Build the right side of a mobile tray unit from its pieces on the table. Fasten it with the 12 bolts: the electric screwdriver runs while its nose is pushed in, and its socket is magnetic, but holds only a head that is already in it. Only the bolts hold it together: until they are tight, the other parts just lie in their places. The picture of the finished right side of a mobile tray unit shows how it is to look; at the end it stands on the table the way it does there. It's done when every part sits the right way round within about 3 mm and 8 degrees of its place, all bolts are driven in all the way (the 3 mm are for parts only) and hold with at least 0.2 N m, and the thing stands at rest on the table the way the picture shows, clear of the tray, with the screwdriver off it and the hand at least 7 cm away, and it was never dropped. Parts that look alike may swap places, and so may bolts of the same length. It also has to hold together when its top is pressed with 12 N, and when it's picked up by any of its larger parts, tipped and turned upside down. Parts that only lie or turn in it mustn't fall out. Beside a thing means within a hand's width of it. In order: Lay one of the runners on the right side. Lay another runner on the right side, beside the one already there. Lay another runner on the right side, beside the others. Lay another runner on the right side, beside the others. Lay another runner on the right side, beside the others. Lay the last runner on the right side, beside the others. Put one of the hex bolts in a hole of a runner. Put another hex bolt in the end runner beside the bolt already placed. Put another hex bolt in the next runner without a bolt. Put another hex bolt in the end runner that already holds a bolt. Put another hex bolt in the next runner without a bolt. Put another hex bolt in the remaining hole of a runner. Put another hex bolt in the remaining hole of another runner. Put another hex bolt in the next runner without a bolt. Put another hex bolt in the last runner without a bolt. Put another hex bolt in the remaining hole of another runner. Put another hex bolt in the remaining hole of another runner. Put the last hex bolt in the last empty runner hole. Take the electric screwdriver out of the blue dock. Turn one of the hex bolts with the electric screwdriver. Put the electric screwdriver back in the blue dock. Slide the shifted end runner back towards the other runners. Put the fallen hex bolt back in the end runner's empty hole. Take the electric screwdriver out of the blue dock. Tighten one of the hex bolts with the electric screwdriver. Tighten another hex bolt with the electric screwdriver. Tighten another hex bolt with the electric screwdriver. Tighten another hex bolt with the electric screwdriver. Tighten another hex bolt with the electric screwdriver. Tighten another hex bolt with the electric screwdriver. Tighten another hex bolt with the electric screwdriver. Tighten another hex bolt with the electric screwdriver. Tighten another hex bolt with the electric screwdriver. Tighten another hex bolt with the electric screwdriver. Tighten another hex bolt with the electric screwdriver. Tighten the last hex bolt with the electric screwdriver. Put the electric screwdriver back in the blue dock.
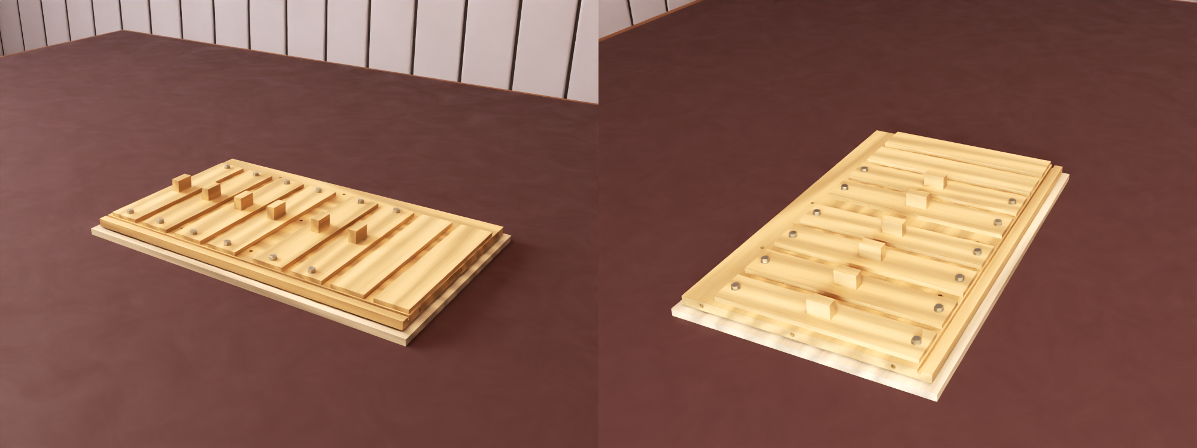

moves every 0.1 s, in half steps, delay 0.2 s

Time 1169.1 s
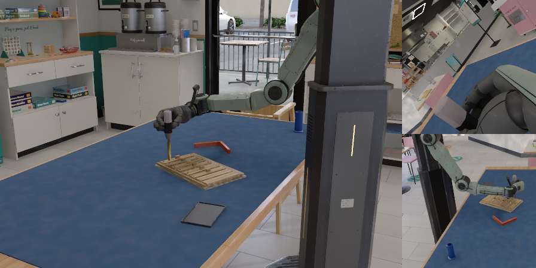C517 R466617672495517402401510507023t516535648i529576650m508578650r486552567e577589693

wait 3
R500502500t508540484
R495508498
R495510498
R497506499
hold
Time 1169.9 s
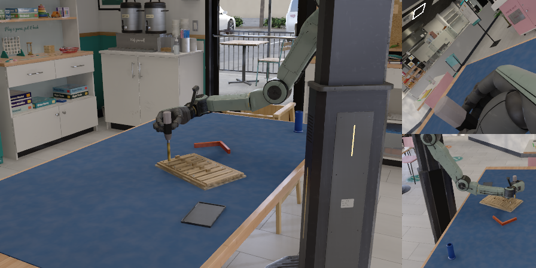C517 R466618672495517401401510507023t516535648i529576650m508578650r486552567e576589693

Rt508540483
hold
hold
hold
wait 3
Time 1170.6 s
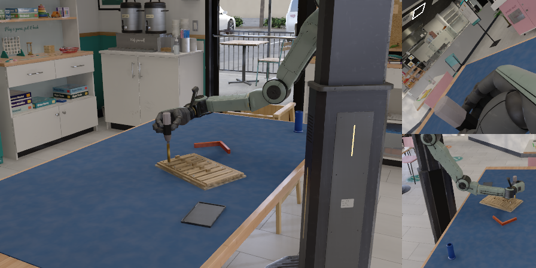C517 R465619672495517402401510507023t516535648i529576650m508578650r486552567e575589693

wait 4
R500500500
R498502501
R498504501
R500506500
hold
hold
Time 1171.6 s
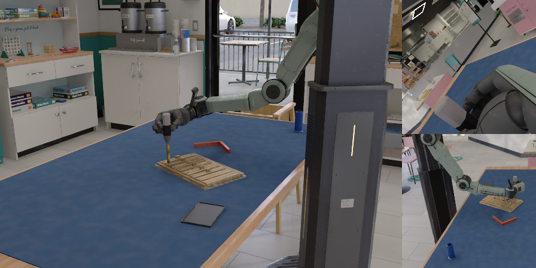C517 R465620672495517402401510507023t516535648i529576650m508578650r486552567e575588693

hold
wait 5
R500502500
R500506500
R502510499
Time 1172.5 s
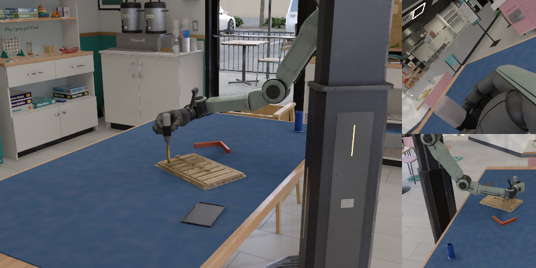C517 R465620672495517402401510507023t516535648i529576650m508578650r486552567e575588693

R502510499
R502510499
hold
R501508502i498481493
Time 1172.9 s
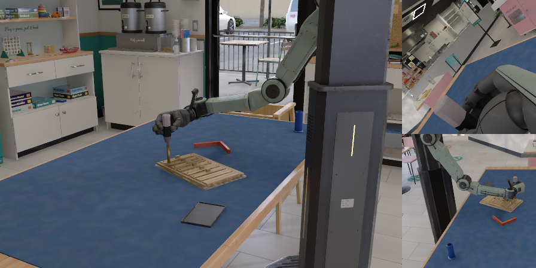C517 R465621672495516401401509507023t517535648i530576650m508578649r486552567e574588693

hold
R502510499
Rt506540483
hold
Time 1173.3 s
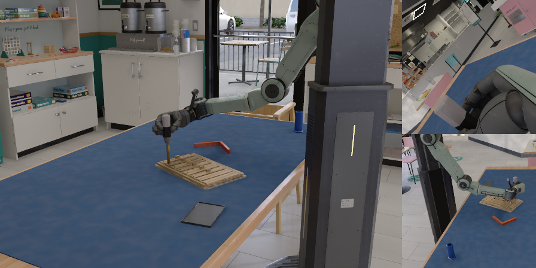C517 R465621672495516401401509507023t517535648i530576650m508578650r486552567e574588694

R502510499
hold
R502510499
R502510499
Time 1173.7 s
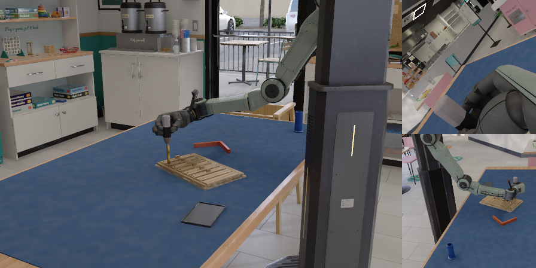C517 R465622672495516401401509507023t517535648i530576650m508578650r486552567e573587694

R502510499
R502510499
hold
R502510499
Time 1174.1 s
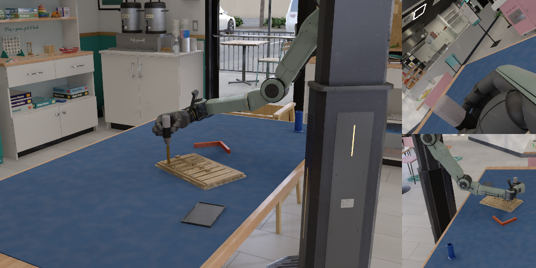C517 R465622672495516401401509506023t517535648i530576650m508578650r486552567e573587694

R502512499
hold
hold
Rt505540483
